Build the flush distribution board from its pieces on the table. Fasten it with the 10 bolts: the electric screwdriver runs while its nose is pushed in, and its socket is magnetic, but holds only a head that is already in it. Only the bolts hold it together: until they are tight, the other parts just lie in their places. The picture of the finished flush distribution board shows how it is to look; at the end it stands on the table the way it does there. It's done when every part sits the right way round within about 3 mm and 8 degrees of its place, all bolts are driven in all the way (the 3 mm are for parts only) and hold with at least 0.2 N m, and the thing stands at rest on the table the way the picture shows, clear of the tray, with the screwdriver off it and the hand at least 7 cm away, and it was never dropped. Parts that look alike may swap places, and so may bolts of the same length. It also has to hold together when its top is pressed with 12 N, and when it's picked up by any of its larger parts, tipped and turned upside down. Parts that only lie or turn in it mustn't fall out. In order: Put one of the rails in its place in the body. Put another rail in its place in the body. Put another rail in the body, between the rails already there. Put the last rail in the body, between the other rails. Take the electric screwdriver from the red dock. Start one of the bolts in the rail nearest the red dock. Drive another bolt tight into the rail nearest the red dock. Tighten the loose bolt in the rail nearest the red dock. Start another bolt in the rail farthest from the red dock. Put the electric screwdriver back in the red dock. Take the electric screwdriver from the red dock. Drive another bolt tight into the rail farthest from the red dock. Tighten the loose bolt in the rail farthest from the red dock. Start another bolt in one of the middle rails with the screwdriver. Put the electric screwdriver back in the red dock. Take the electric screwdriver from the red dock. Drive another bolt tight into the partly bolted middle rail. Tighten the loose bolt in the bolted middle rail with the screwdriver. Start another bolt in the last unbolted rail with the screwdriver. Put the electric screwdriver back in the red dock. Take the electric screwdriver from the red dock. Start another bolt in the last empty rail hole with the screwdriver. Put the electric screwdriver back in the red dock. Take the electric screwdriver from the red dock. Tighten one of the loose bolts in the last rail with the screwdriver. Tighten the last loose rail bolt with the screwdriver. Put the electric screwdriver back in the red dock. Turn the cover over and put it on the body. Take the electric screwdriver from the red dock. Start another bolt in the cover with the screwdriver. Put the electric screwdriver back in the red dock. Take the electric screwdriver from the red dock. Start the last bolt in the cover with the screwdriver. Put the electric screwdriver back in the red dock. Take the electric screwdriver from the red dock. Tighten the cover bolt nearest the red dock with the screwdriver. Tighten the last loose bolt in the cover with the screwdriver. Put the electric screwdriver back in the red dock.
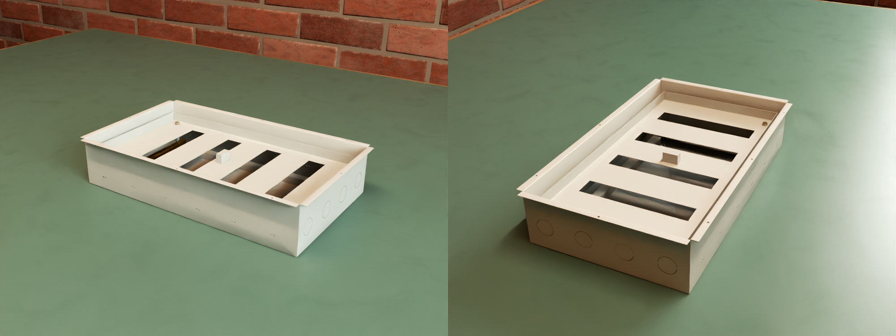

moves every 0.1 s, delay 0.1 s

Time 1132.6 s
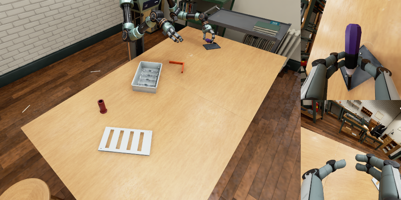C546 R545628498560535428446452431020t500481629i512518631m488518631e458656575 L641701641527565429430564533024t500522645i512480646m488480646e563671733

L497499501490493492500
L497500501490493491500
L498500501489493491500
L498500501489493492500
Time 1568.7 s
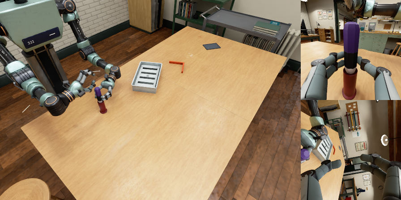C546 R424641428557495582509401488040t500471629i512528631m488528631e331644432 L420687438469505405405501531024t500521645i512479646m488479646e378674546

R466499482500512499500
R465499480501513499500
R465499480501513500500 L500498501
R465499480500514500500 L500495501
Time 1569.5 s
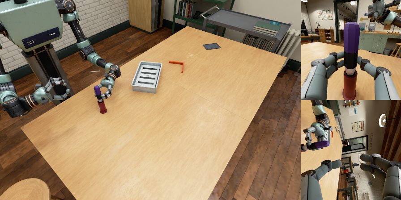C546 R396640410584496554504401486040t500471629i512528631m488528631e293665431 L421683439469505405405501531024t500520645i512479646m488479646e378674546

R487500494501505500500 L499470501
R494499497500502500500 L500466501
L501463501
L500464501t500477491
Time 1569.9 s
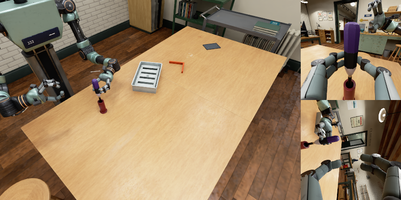C546 R391640407588495548503401485040t500471629i512528631m488528631e283665430 L421670439470505405405502531024t500521645i512479646m488479646e377674546

L500468501
L500477501
L500484501
L500491501
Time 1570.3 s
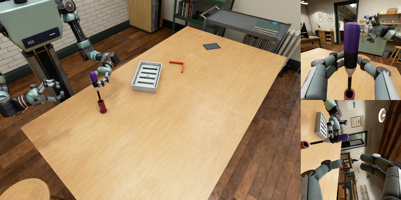C546 R391640407587495548503401485040t500471629i512528631m488528631e283665430 L421659439469505405405502531024t500521645i512479646m488479646e379673545

hold
hold
hold
hold
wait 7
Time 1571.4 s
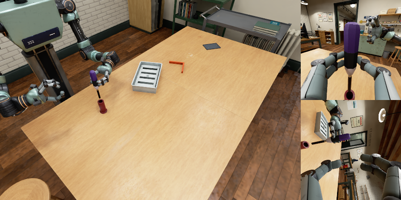C546 R391640407587495548503401485040t500471629i512528631m488528631e283665430 L421657439469505405405501531024t500521645i512479646m488479646e379673545

Lm500518493
hold
hold
hold
Lt500477490
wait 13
L499495501499500499500
L499492501498500497500
L499490501496500496500
L500490501495500496500
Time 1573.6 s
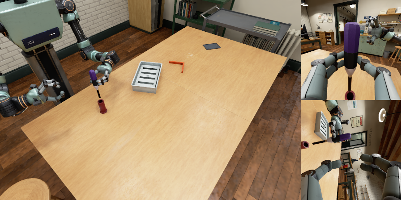C546 R391640407587495548503401485040t500471629i512528631m488528631e283665430 L421656439469504405405504531024t500521645i512479646m488479646e379673544

L500492501493500496500
L499494501492500496500
L499496502493500498500
L499497502495500500500
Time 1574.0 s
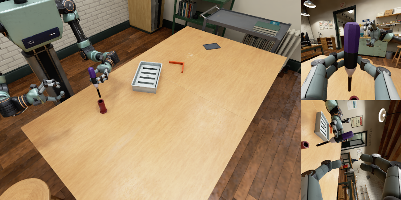C546 R391640407587495548503401485040t500471629i512528631m488528631e283665430 L421653439470497405405513530024t500521645i512479646m488479646e379673545

hold
hold
hold
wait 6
B500501500
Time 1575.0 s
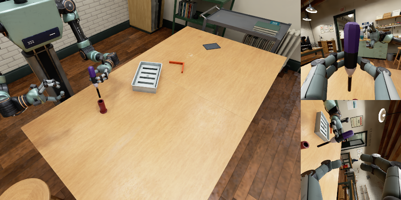C546 R391640407587495548503401485040t500471629i512528631m488528631e283665430 L421653439470493405405514529024t500521645i512479646m488479646e379674545

B500504500
B501509500
Li500517494 B502515500
R501499503 B502520500
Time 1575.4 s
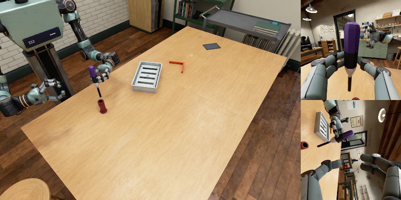C546 R393640409587495548502401485040t500471629i512528631m488528631e284665431 L422653440470493405405514529024t500521645i512479646m488479646e380674546

B503524500
B503529500
B504534500
B504538500
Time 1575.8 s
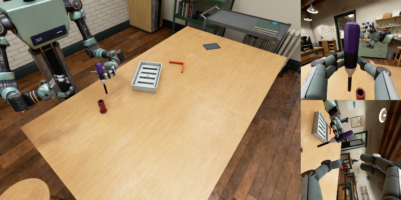C546 R401641417587495548503401485040t500471629i512528631m488528631e292665438 L431653448470493405405514529024t500521645i512479646m488479646e388674553

B505542500
B505545500
B505549500
B506553500
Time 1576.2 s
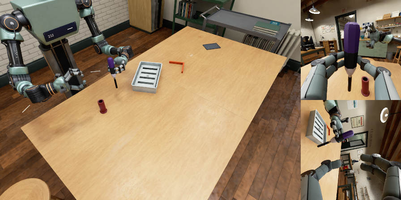C546 R416641430587495548503401485040t500471629i512528631m488528631e305665451 L445653461470493405405514529024t500521645i512479646m488479646e401674566

B507556500
B507559500
B506562500
B507565500
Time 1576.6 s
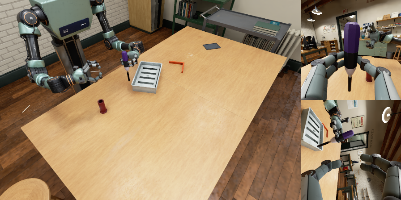C546 R434641447587495548503401485040t500471629i512528631m488528631e323665468 L464653479470493405405514529024t500521645i512479646m488479646e419674583

B508568500
B508569500
B507569500
B508573500
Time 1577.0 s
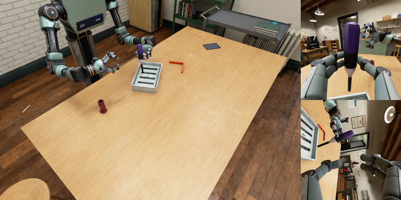C546 R456641468587495548503401485040t500471629i512528631m488528631e345665488 L486653499470493405405514529024t500521645i512479646m488479646e441674603

B508572500
B508574500
B508573500
B508574500
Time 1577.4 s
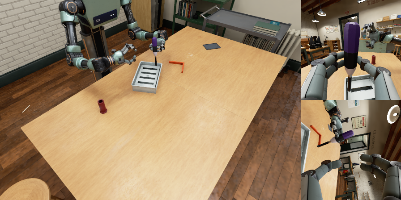C546 R480641490587495548503401485040t500471629i512528631m488528631e368665510 L510653522470493405405514529024t500521645i512479646m488479646e464674625

B508573500
B508571500
B508572500
L500498501 B508569500
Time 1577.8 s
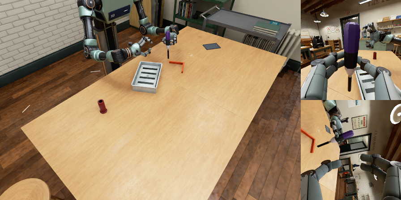C546 R503641512588495548503401485040t500471629i512528631m488528631e392665532 L533653544470493405405514529024t500521645i512479646m488479646e488674648

B507567501
B507566500
B507565500
B507560500
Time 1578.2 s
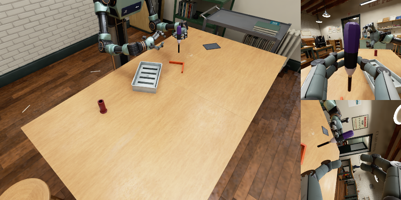C546 R525641533588495548503401485040t500471629i512528631m488528631e414665553 L555653564470493405405514529024t500521645i512479646m488479646e510674668

B507559500
B506554500
B506552500
B505548500
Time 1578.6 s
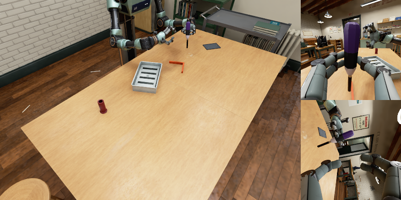C546 R544641550587495548503401485040t500471629i512528631m488528631e433665571 L574653581470493405405514529024t500521645i512479646m488479646e529674686

B505544500
B504540500
B504535500
B503531500
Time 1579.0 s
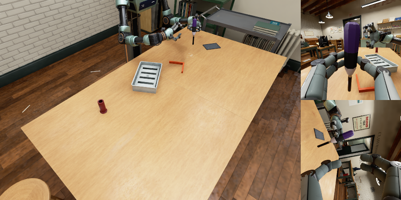C546 R558641563587495548503401485040t500471629i512528631m488528631e447665584 L588653595470493405405514529024t500521645i512479646m488479646e543674699

B503526500
B502522500
B502517500
B502511500
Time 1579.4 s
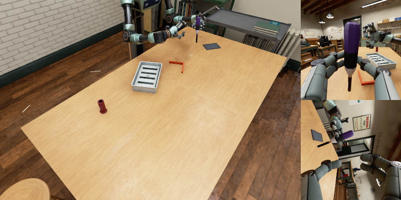C546 R566641571587495548503401485040t500471629i512528631m488528631e456665593 L595653602470493405405514529024t500521645i512479646m488479646e552674708

B501506500
hold
hold
hold
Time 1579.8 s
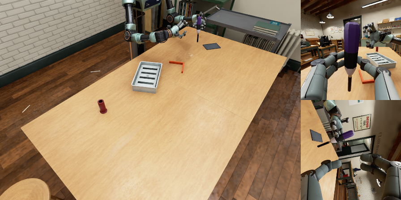C546 R567641572587495548503401485040t500471629i512528631m488528631e459665595 L597653604470493405405514529024t500521645i512479646m488479646e555674710

hold
hold
hold
hold
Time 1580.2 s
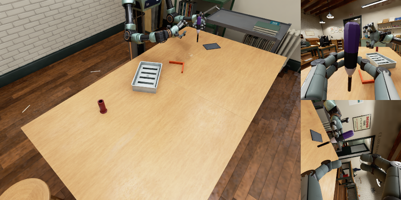C546 R567641572587495548503401485040t500471629i512528631m488528631e459665595 L597653604470493405405514529024t500521645i512479646m488479646e555674710

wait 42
L503501503500498500500
L508504505501496501500
L516508509503492502500
L524512512504487503500
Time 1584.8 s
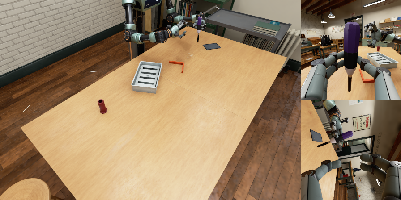C546 R567641572587495548503401485040t500471629i512528631m488528631e459665595 L599654604472494404404513527024t500521645i512479646m488479646e555674711

L530517517504484504500
L535520522504482504500
L537520526504480503500
L537519528504480503500
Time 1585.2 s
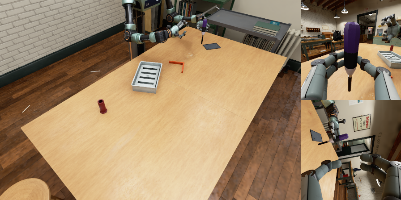C546 R567641572587495548503401485040t500471629i512528631m488528631e459665595 L612662611495499400400506505024t500521645i512479646m488479646e555676720

L534518529503481503500
L533517531502481502500
L530517531502483501500
L526517529502485500500
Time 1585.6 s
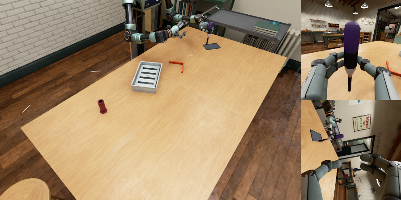C546 R567641572587495548503401485040t500471629i512528631m488528631e459665595 L629671623524505403403503476024t500521645i512479646m488479646e554676731

L520517524501488500500
L512515516500492500500
L507511509500495500500
L502508503
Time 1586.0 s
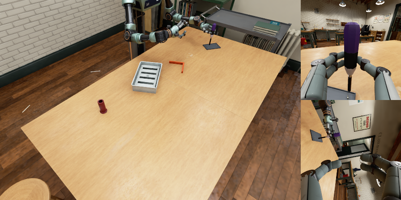C546 R567641572587495548503401485040t500471629i512528631m488528631e459665595 L639678634540506409408503460024t500521645i512479646m488479646e554676738

L499504501
hold
hold
hold
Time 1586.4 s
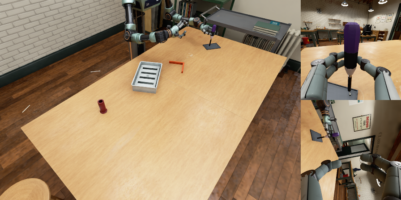C546 R567641572587495548503401485040t500471629i512528631m488528631e459665595 L639681634542507409409503458024t500521645i512479646m488479646e553676738

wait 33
L499499501
L499501501
L499504502
L499507502499500501500
L498508502
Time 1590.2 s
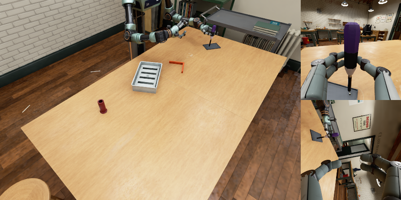C546 R567641572587495548503401485040t500471629i512528631m488528631e459665595 L639682635542507409409503458024t500521645i512479646m488479646e553676738

L498506502
L499504501
L499502500
L499500500
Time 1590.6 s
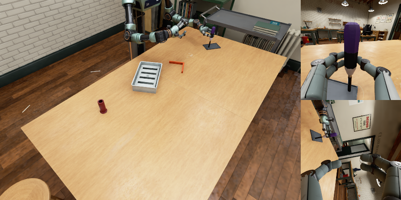C546 R567641572587495548503401485040t500471629i512528631m488528631e459665595 L639686635542506409409501458024t500521645i512479646m488479646e552677738

L499499501
hold
hold
hold
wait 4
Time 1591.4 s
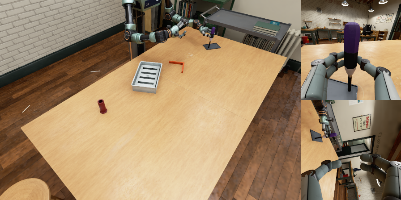C546 R567641572587495548503401485040t500471629i512528631m488528631e459665595 L639686635542506409409501458024t500521645i512479646m488479646e552677738

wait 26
L499499501
L498499501500501500500
L498499502500506500500
L498500503500512500500
L499500503500517500500
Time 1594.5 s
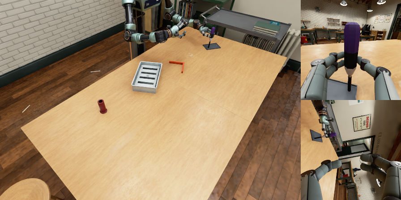C546 R567641572587495548503401485040t500471629i512528631m488528631e459665595 L638686635538507408408501462024t500521645i512479646m488479646e554676739

L499500503500520500500
L500499503500522500500
L500499503500522500500
L499499503500522500500
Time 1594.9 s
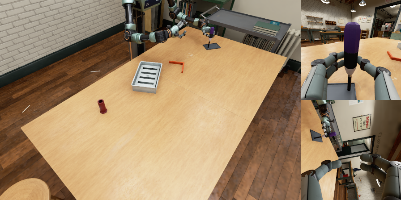C546 R567641572587495548503401485040t500471629i512528631m488528631e459665595 L638686636510506401401502490024t500521645i512479646m488479646e566672738

L499499503500521500500
L499500502501521500500
L499500501501521500500
L499500501501518500500i500516495
